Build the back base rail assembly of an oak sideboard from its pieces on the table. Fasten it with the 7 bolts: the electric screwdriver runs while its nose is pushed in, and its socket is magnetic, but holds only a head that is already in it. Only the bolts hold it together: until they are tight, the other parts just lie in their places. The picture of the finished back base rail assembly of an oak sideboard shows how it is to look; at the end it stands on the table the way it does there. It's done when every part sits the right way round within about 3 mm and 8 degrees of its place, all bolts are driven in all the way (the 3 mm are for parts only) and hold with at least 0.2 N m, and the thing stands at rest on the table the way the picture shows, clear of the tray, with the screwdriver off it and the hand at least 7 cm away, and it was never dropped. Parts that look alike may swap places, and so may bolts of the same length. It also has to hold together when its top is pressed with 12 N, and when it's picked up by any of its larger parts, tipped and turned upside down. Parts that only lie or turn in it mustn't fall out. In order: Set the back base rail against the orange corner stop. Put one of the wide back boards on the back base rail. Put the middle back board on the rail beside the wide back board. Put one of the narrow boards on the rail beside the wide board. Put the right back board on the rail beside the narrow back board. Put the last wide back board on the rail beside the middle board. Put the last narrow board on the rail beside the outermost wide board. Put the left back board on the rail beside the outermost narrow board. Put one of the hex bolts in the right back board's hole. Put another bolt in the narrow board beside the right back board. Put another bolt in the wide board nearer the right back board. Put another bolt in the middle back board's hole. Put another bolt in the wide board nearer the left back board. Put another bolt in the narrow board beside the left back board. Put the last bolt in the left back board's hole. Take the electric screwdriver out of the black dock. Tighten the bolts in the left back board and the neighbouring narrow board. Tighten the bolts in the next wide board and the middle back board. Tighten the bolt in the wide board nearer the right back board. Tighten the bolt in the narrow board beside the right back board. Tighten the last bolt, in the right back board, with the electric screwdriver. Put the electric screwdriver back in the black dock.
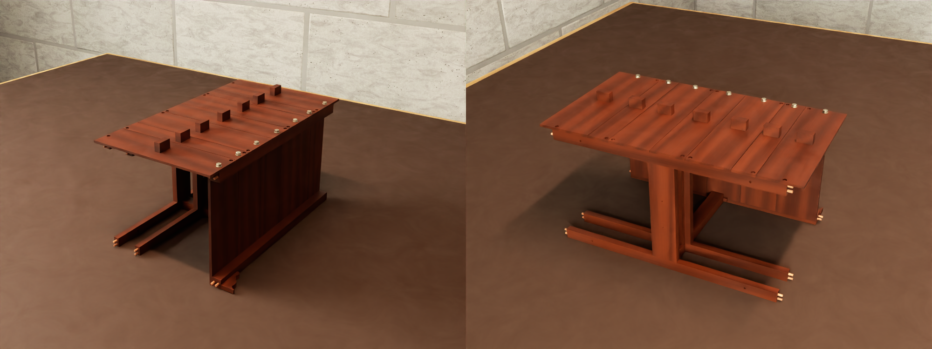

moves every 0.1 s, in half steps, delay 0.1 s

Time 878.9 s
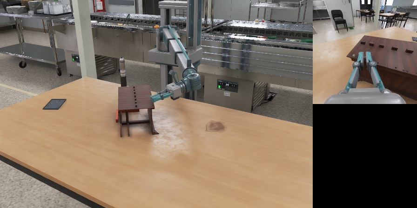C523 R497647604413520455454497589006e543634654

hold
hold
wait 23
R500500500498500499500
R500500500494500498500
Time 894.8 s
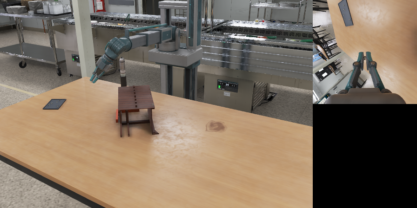C523 R411637653440580501577559476006e456595675

R372522572456582474500
R372530572456582472500
R375540569458584473500
R375550567460584473500
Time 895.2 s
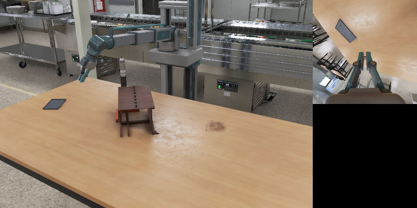C523 R393640663451587504567540438006e432594683

R380560566462586474500
R384570565464586474500
R389580562466588473500
R394588560466588473500
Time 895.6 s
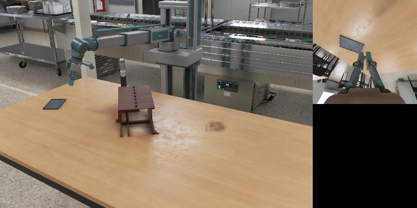C523 R373650674468595503530514406006e407598692

R397596557469590472500
R400598555471590472500
R405600553473590473500
R407602551473588471500
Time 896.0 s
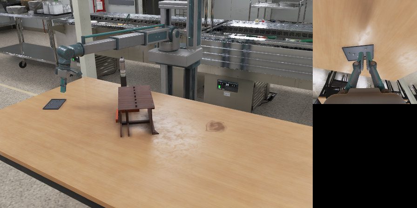C523 R357664683482598499484496401006e385608701

R422594543478576477500
R440584534482558482500
R462564522489536488500
R479550513
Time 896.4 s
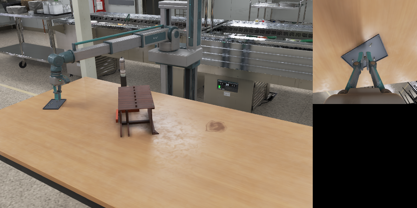C523 R346679689493599492447490416006e368620711

R492534506
R499524502
R502516501
R500512500
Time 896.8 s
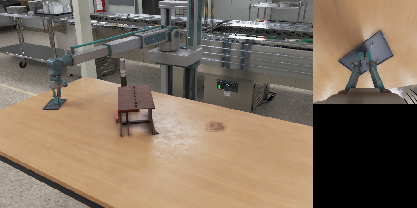C523 R344684690494599491443489419006e365626713

hold
R500504500
hold
hold
hold
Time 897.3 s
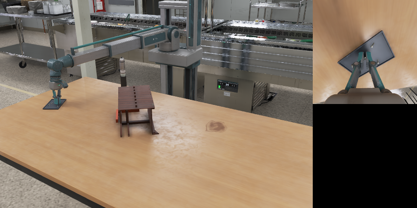C523 R344685690494599491443489419006e365628713

hold
hold
R500500500500500500514
R500500500500500500507
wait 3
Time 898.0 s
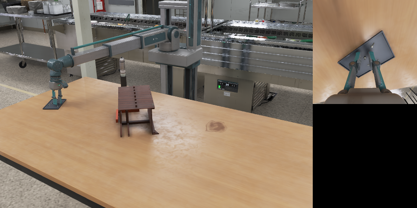C523 R344685690494599491443489419018e365628713

hold
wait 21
R500494500
R500480500
R498466501
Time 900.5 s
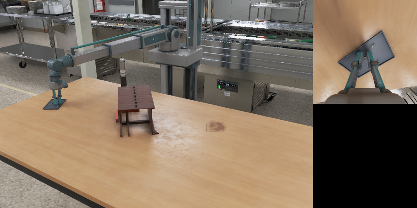C523 R344685690494599491443489419013e365628713

R495460503502498494500
R488464507503496489500
R481472509506490479500
R476480511508488475500
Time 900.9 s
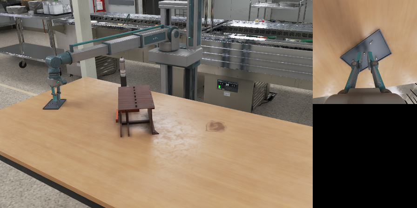C523 R344680690496600491443491418013e363623713

hold
R488494507503494489500
R497498503
hold
